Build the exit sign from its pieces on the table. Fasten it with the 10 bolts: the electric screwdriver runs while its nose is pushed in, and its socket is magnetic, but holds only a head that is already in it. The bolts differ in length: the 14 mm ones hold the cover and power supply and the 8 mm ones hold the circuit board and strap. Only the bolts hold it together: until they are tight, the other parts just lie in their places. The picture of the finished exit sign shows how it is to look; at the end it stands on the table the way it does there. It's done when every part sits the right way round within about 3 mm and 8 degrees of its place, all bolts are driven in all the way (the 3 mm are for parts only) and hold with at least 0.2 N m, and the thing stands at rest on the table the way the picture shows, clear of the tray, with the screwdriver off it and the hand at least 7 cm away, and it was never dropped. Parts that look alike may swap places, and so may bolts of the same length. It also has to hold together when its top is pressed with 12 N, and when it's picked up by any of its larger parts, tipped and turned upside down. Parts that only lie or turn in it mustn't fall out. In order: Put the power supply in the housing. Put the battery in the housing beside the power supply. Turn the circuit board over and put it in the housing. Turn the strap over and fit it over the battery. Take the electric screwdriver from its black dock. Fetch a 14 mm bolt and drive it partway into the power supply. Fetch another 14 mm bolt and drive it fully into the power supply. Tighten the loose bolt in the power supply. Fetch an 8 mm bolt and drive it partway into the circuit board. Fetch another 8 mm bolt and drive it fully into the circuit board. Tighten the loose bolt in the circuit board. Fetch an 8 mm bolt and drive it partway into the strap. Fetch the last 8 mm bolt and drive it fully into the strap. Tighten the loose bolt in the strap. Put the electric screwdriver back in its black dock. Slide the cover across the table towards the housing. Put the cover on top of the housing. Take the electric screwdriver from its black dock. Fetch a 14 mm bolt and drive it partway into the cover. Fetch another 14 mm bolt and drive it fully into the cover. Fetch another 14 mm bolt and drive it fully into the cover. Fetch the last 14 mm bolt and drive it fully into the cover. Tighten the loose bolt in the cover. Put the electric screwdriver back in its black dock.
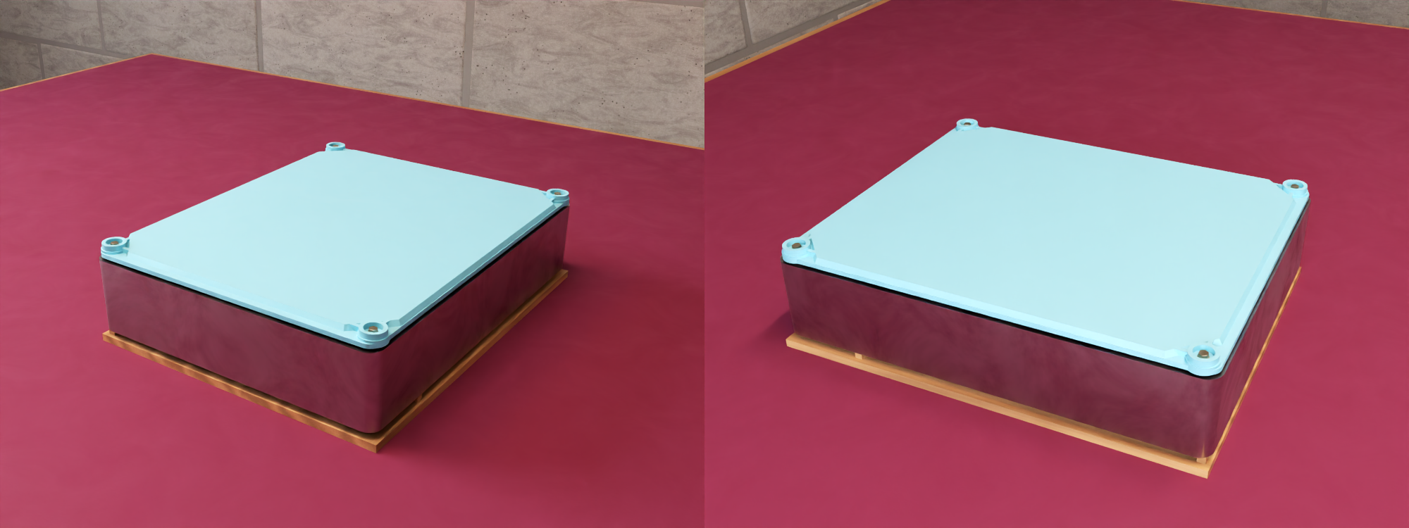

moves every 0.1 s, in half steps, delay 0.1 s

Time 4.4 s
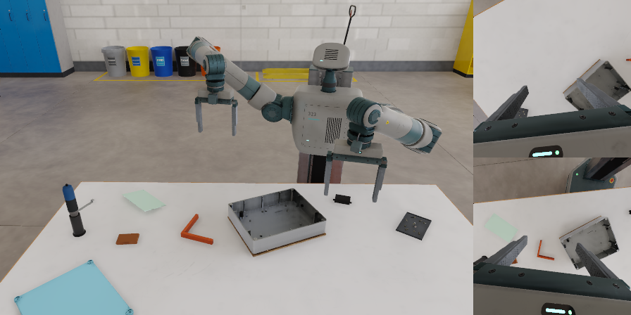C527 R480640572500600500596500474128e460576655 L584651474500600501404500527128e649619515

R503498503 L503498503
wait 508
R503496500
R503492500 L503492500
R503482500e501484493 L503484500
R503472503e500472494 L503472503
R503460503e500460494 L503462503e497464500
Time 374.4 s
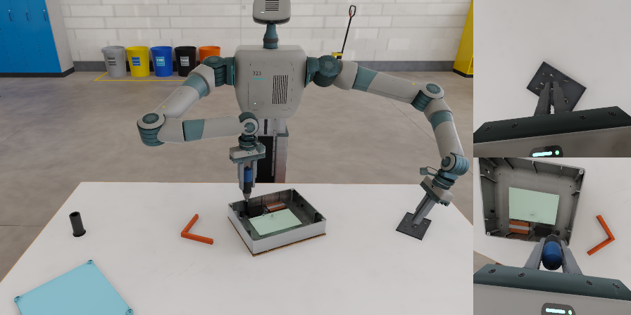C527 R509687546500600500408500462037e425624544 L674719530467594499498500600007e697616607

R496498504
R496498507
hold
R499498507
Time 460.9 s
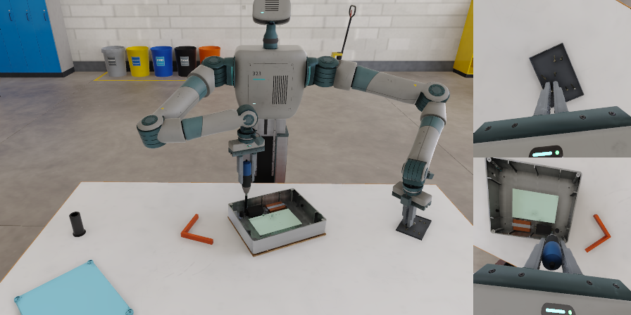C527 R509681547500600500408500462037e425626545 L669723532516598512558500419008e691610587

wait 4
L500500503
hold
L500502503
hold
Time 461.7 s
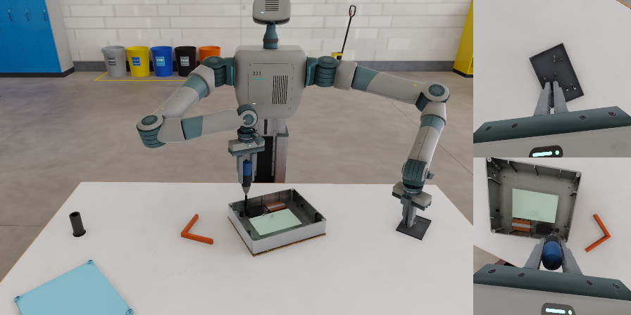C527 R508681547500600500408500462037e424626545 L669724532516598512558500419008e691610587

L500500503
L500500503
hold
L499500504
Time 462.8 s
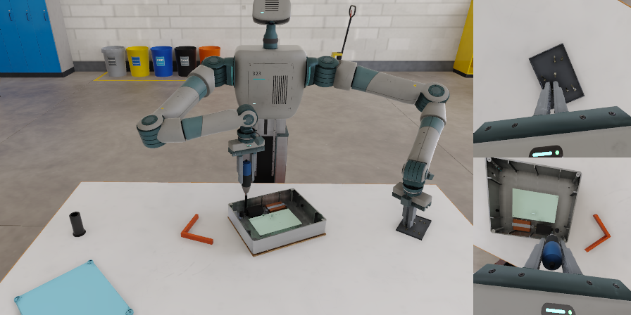C527 R508681547500600500408500462037e425626545 L669724532516598512558500419008e691611587

hold
hold
hold
hold
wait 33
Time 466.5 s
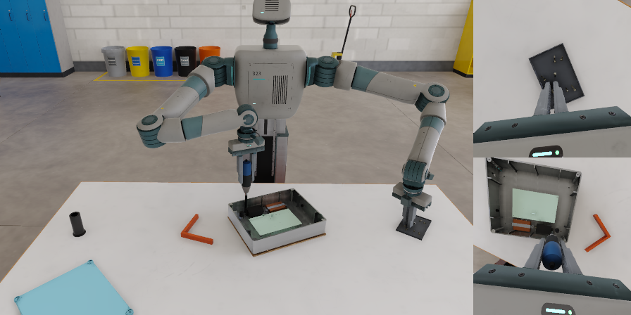C527 R508681547500600500408500462037e424626545 L669724532516598512558500419008e691611587

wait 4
L497498503500500500497
hold
L497498503
hold
L499498501500500500497
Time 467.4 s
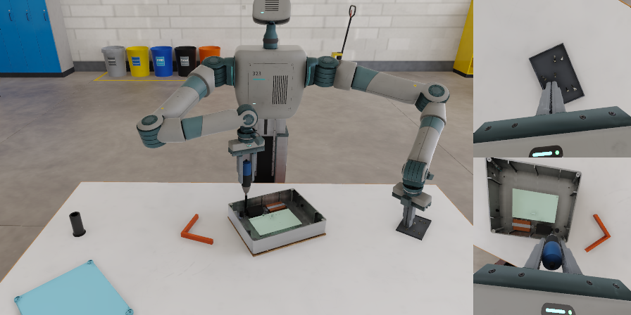C527 R508681547500600500408500462037e424626545 L669724532516598512558500419002e691611587

hold
hold
L499498501500500500506
hold
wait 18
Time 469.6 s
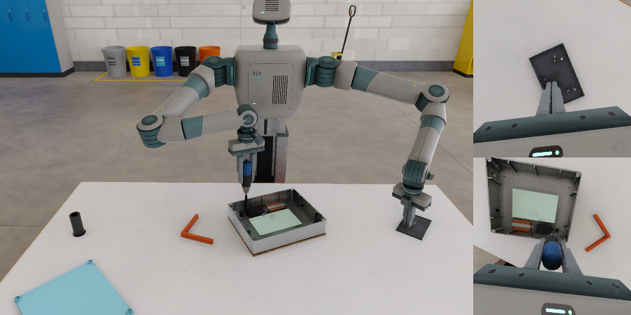C527 R508681547500600500408500462037e424626545 L669724532516598513558501419002e691611587

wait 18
R499494501 L499494501
R499472501e497462489 L494476500500502503500
R499446499e500434480 L484456496499504510500
R511422489500496500500 L452452481499510524500
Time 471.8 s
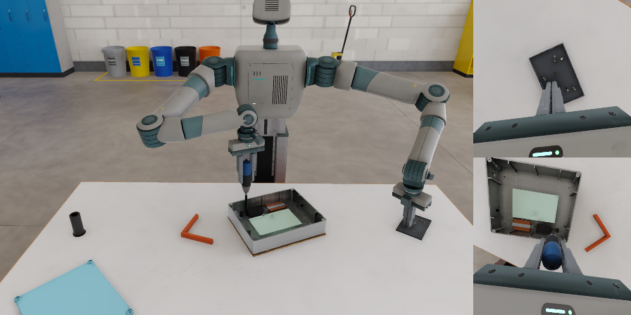C527 R508680547500600500408500462037e424624544 L669724532516598512558501419002e691610587

R528414477500492500500 L418460464500516540500
R556430457500490500500 L391474451499522550500
R579454440500488500500 L379482446498522554500
R594472430500488500500 L377484446495522554500e480516463
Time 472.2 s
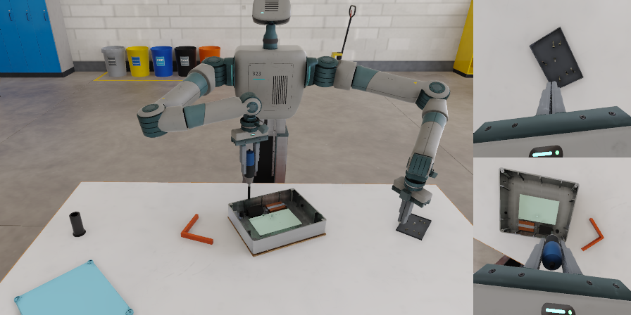C527 R513667543500600500409500459037e429613539 L658717527499599511550511414002e691609587

R601478426499486499500e602478460 L375480444492522554500
R601480426499486499500 L375476444489522554500
R597478424496486499500 L375474444486520554500
R594480424497486497500 L375476447486520554500
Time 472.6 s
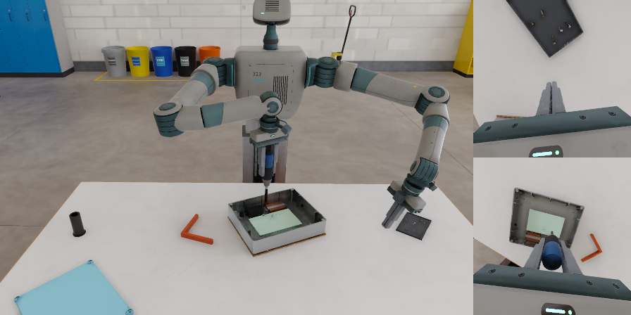C527 R529664531499600501412500452037e446609532 L637714517469595510533521408002e688611581

R593480423497486497500 L375474447483520554500
R594480422499488499500 L377472446482518552500
R597480422497488500500 L378472444479516552500
R598480420497486500500 L378472444479514552500
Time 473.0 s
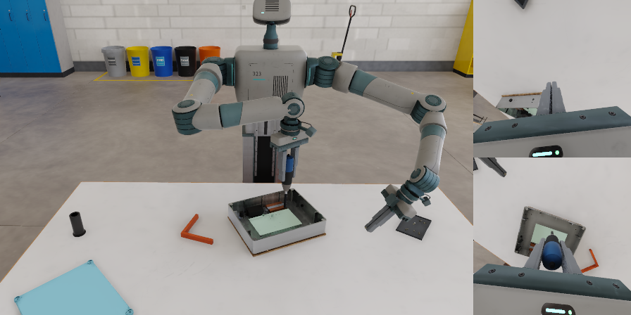C527 R545661518500600501416501445037e462606528 L617710507443582508516520403002e683619575

R598480420496486499500 L378472444478514554500
R597480422496486499500 L379472446476512552500e437574461
R593482423499486499500 L381474447475510551500
R580490433497488500500 L392478461479506538500
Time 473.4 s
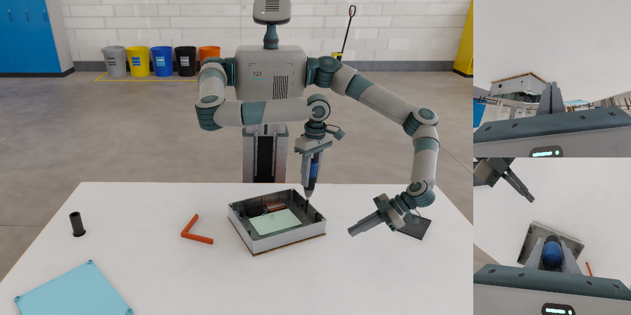C527 R563658504500600501421500439037e481601527 L597706497421561505502510401002e675630569

R565502446497490500500 L407484478486504526500
R539514469496494499500 L431490493492502514500
R517518486 L453494502
R501516496 L473496504
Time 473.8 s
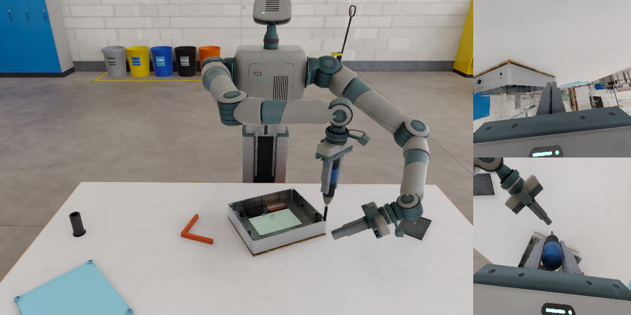C527 R575658494499600501425500434037e498599529 L581703492411546502498501400002e667639565

R497512500 L483496503
L492496503
hold
hold
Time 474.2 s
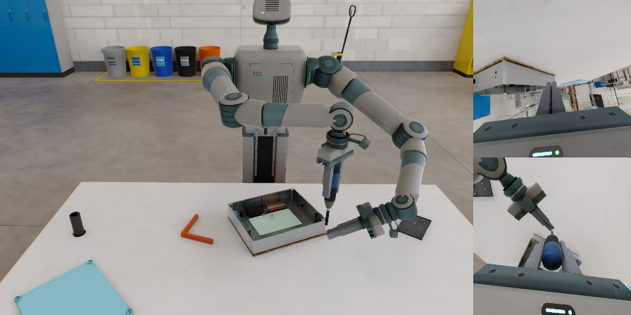C527 R575661493500600500425500434037e498600529 L577703492411545502498500400002e666640565

hold
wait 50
R497498503
R499502501500502500500
R500506500
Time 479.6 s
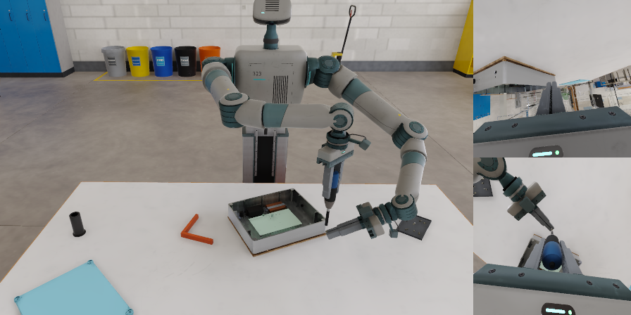C527 R576662493500600500425500434037e498600529 L577703492411545502498500400002e666640565

R501510499500504500500
R501512499500504500500
R500512497
R499510499
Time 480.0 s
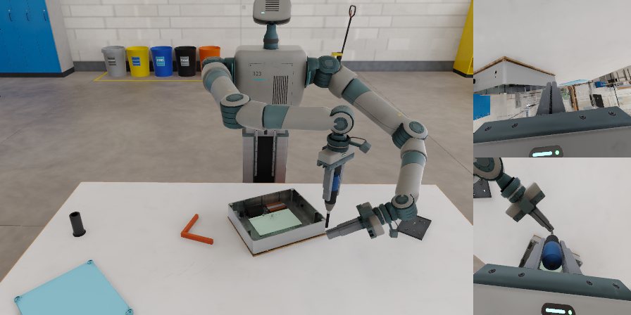C527 R576664493500600500424500435037e499602530 L577703492411545502498500400002e666640565

R499508501499502499500
R497506503 L497496503
R497504503
R497502503
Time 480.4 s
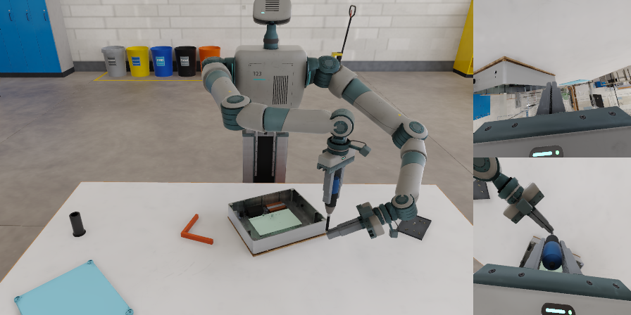C527 R576666492500600500423500436037e499603530 L577703492411545502498500400002e666640565

R499500504
R499500504
hold
hold
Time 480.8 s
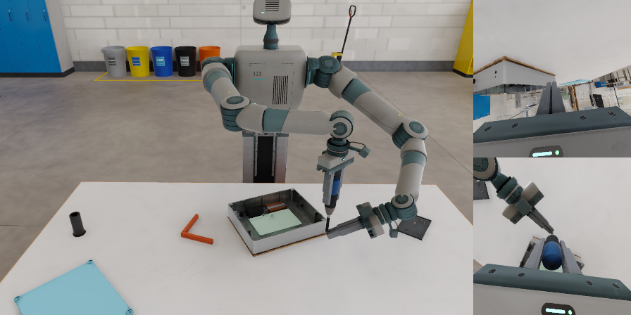C527 R576667492500600500423500436037e499603530 L577703492411545502498500400002e666640565

R499496501
hold
R500496503
R497498506500500500500
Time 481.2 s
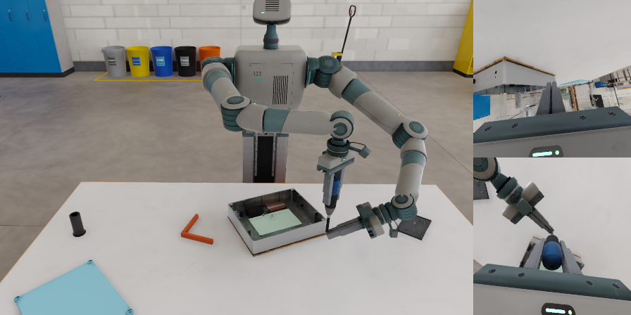C527 R576667492500600500423500436037e499604530 L577703492411546502498500400002e666640565

R496498507
hold
R493496504
hold
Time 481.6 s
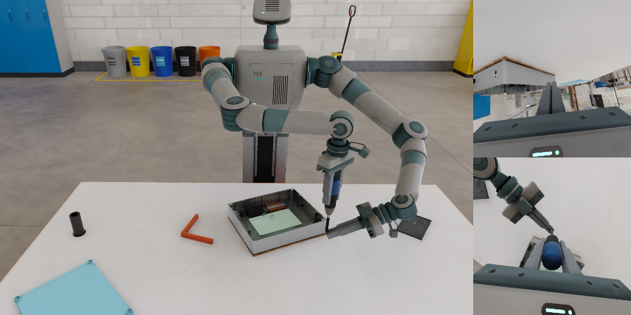C527 R576668493500600500423500436037e499604530 L577703492411545502497500400002e666640565

R496494501
R497496500
R499496499
R500496500
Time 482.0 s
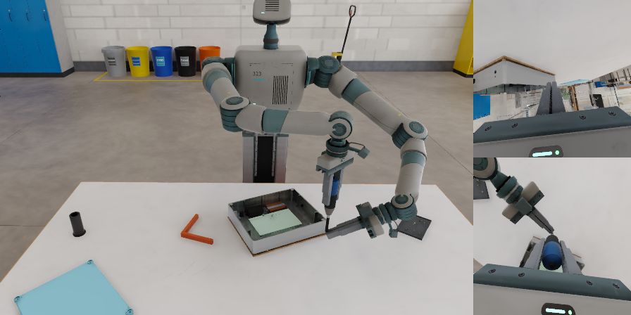C527 R576668492501600500423501436037e498604530 L577703492411545502498500400002e666640565

R501496501499500501500
hold
R499496504
hold
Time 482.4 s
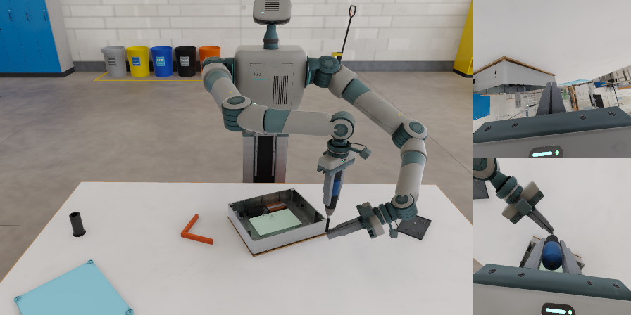C527 R577668492500600501423500436037e500604530 L577703492411545502498500400002e666640565

R496496504
R494496503
R494498503
hold
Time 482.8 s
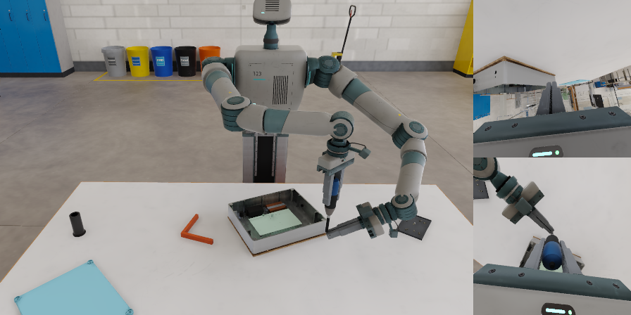C527 R576668493500600500423500436037e499604530 L577703492411545502498500400002e666640565

hold
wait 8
L499496501500500500514
L499496501500500500506
hold
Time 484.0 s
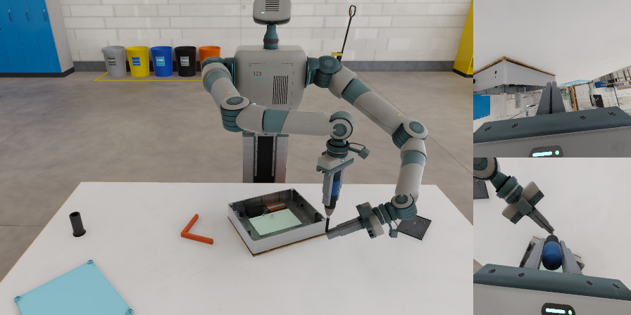C527 R576668492500600500423500436037e499604530 L577703492411546502498500400004e666640565

hold
hold
hold
R499490504
R499480504
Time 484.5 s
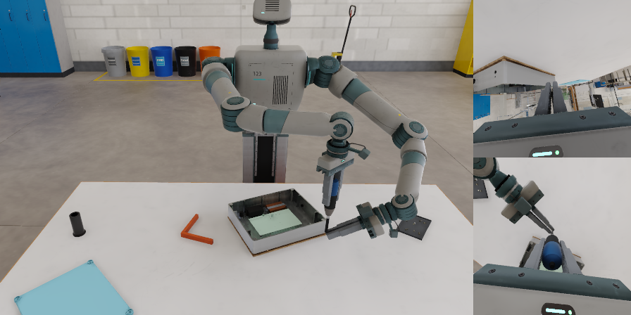C527 R576668492500600500423500436037e499604530 L577703492411545502498500400006e666640565

R499472501
R499466501
R499470501
hold
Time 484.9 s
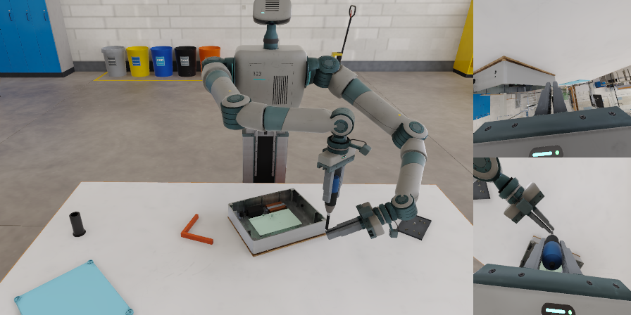C527 R576665492500600500423500436037e499602530 L577703492411545502498500400006e666640565

hold
hold
hold
hold
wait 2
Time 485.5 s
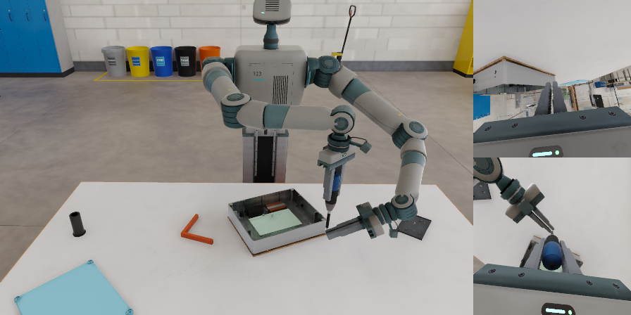C527 R576663492500600500423500436037e499601530 L577703492411545502498500400006e666640565

hold
hold
hold
hold
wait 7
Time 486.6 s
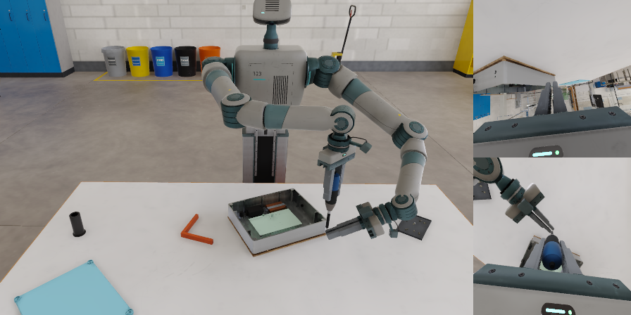C527 R576663492500600500423500436037e499601530 L577703492411545502498500400006e666640565

hold
hold
hold
hold
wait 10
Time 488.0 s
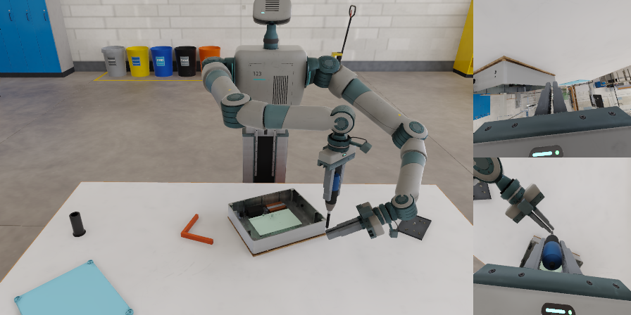C527 R576663492500600500423500436037e499601530 L577703492411545502498500400006e666640565

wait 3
R496494507 L507498504
R493494518500502500500 L530496504
R488496533500504500500 L557496505491504497500
R481498548500506500500 L579498511473512490500e527480518
R475498560500508500500 L591502519455522483500
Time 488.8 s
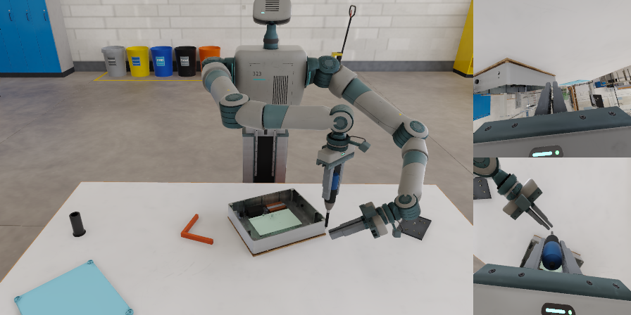C527 R576663494500600500422500437037e498601529 L581703492411546502497499400006e667639566

R472498568500510500500 L591504530442532479500
R471500575501510499500 L588506539439536476500
R471500575501510499500 L585508542439540476500
R469500577501508499500 L585508542439542476504
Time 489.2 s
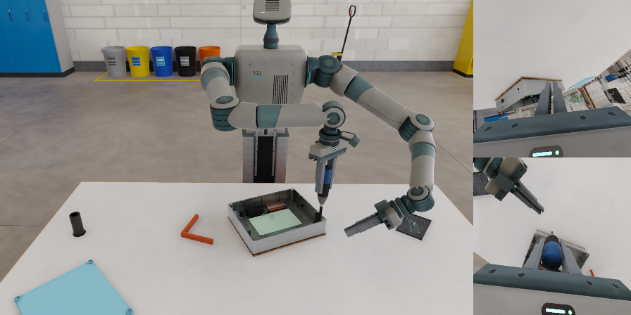C527 R572664505500600499419499441037e489603528 L596704496417555500481471406006e675635573

R469498577501508501500 L585510542440544475500
R469500577501510501500e469522500 L585508542442546474500
R469500577501510501500 L584508543445548474500e538466544
R471502575501510499500 L585508545447550474500
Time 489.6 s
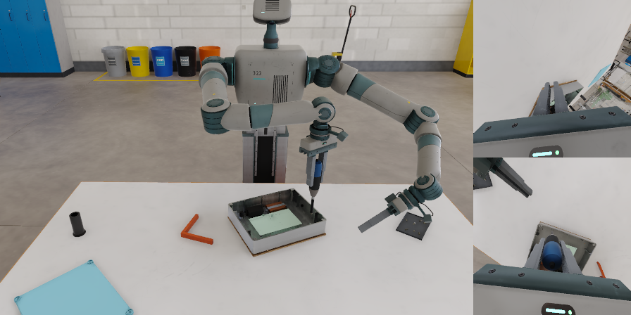C527 R567664517500600499416500445037e482606527 L611706503426567498454446429009e683630582

R469500574501510499500 L585508545447552474500
R469500574500510500500 L585508542450554473500
R469502574501510501500 L585508542452556472500
R471504575501510501500e482488499 L587506540455556472500
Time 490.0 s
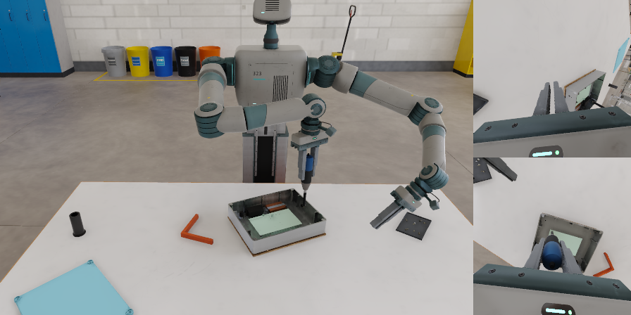C527 R562665529501600499413500450037e477609528 L626708510436577496429439465009e689624590

R469504574501510501500e480478497 L587504543457558472500
R469502574500510500500 L585504545459560471500
R471502575501508499500 L585504545462562471500
R471504572501508499500 L587504543463562469500
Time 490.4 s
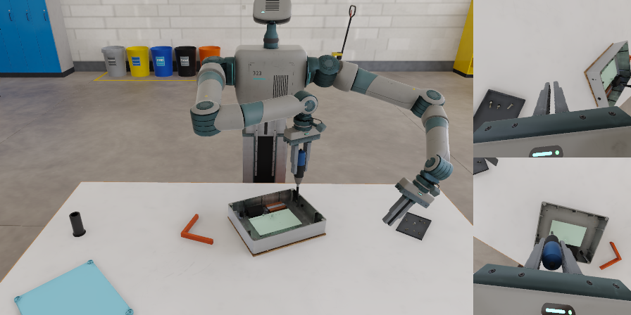C527 R557666541500600499410500455037e474607527 L640709517448585494415448507009e694619598

R472514568501510501500 L588506542466562469500
R475526557501510501500 L587506540469564469500
R483540540 L587506540471566469500
R490544521 L585506542474566469500
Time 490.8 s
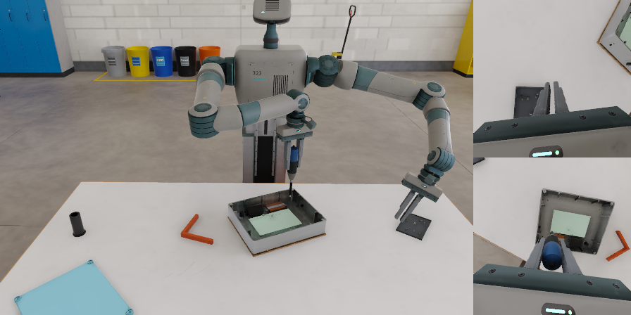C527 R553669552500600499408500460037e472610528 L655711525462592492417470548009e697613606

R494540509500502500500 L585506542477566469500
R497532503 L575510538480562472500
R499524501 L555520526484552476500
R499516501 L533530518490538482500
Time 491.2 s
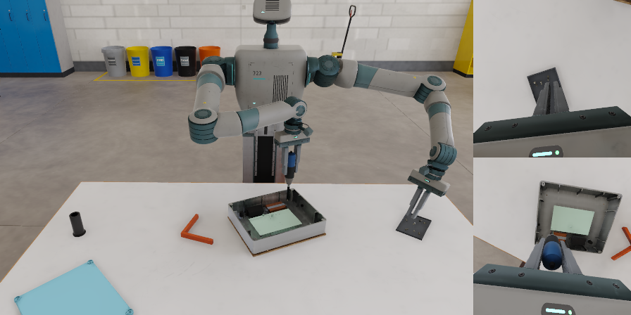C527 R552677555500600500407500462037e471615529 L670712531475596491439492579009e699608612

R497510503 L514530508
R497506503 L503524503
R497502503 L500514503
R497500503 L497508503
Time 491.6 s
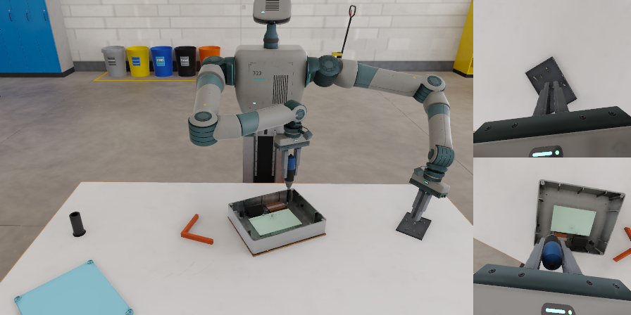C527 R552679555500600500407500462037e471617529 L674717533481598490452499588009e699609612

hold
hold
hold
hold
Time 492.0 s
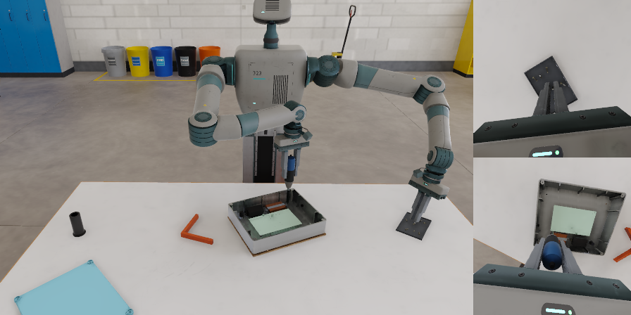C527 R551680555500600500407500462037e471617529 L674719533481598490452499588009e699610612

hold
hold
hold
hold
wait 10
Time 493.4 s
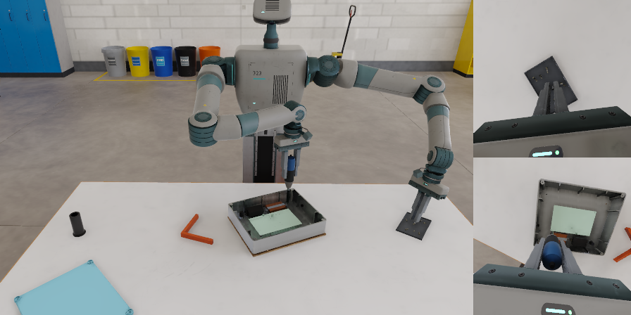C527 R551680555500600500407500462037e471617529 L674719533481598490452499588009e699610612

hold
hold
hold
hold
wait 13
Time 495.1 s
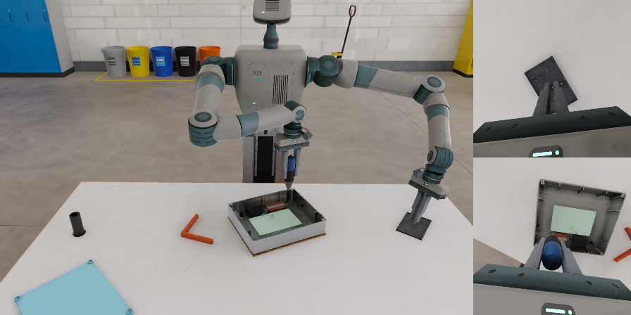C527 R551680555500600500407500462037e471617529 L674719533481598490452499588009e699610612

hold
hold
hold
hold
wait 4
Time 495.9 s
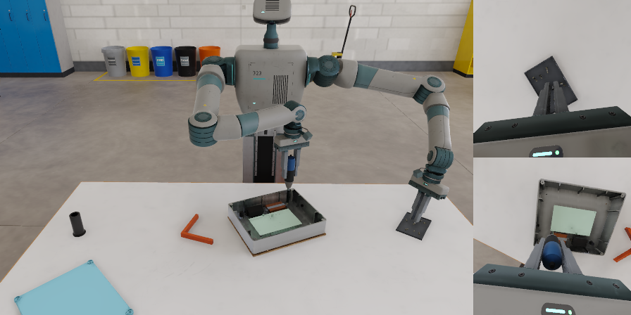C527 R551680555500600500407500462037e471617529 L674719533481598490452499588009e699610612

hold
hold
hold
hold
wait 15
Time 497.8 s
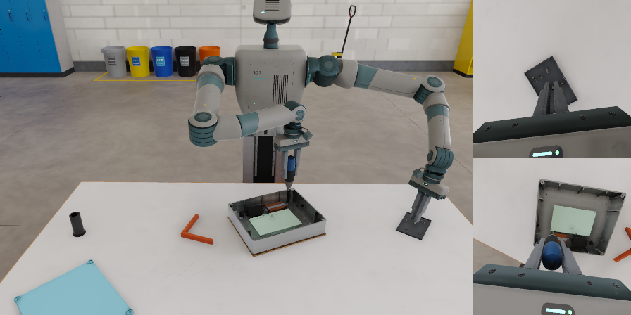C527 R551680555500600500407500462037e471617529 L674719533481598490452499588009e699610612

hold
hold
hold
hold
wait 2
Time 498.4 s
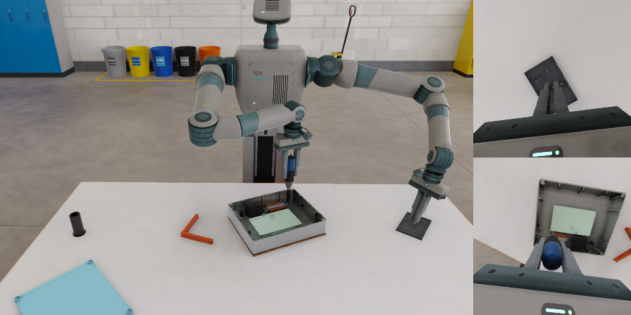C527 R551680555500600500407500462037e471617529 L674719533481598490452499588009e699610612

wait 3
R499498501
R499500501
R500506500
R500510500
R499512499
R499512499
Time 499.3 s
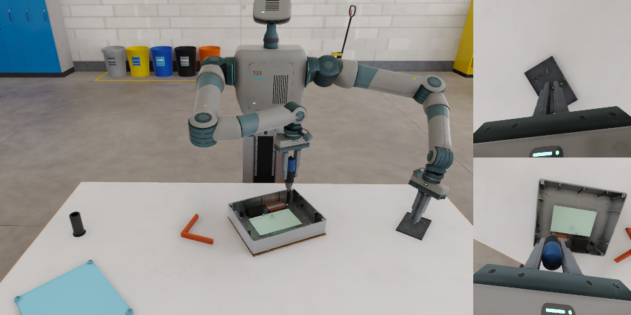C527 R552681554500600500407500462037e471618529 L674719533481598490452499588009e699610612

R500512497
R500512500
R501510501
R500508503
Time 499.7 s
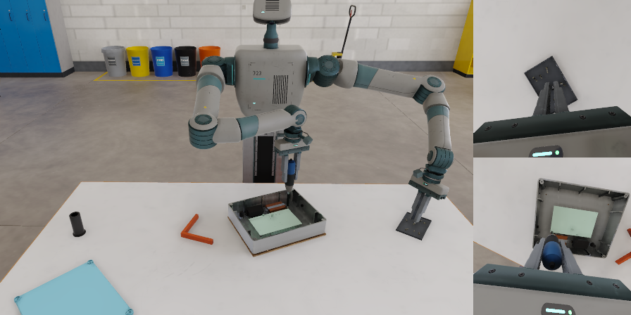C527 R552684554500600500407500462037e471620530 L674719533481598490452499588009e699610612

R497506503
R497504503
R497502503
R499500501
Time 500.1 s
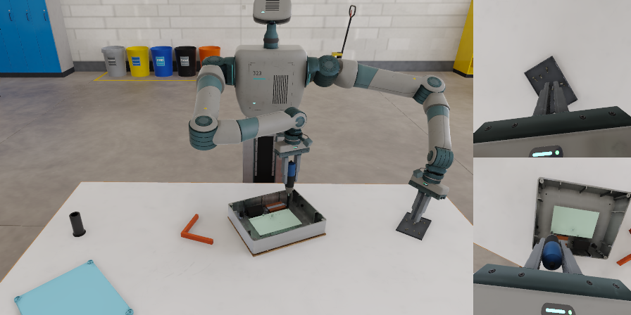C527 R552686554500600500407500462037e471621530 L674719533481598490452499588009e699610612

hold
R499498501
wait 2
R497498503
hold
R496498504
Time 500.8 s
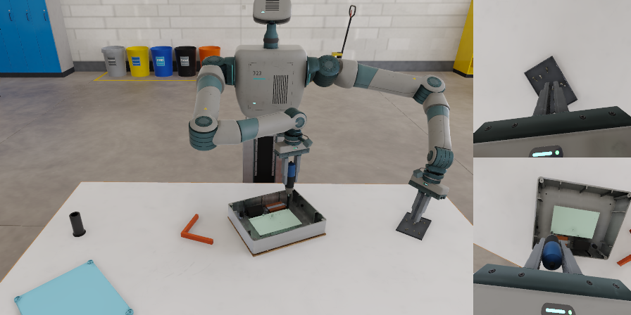C527 R552686554500600500407500462037e471622530 L674719533481598490452499588009e699610612

R497498506
R499498504
R500498503
R501498501
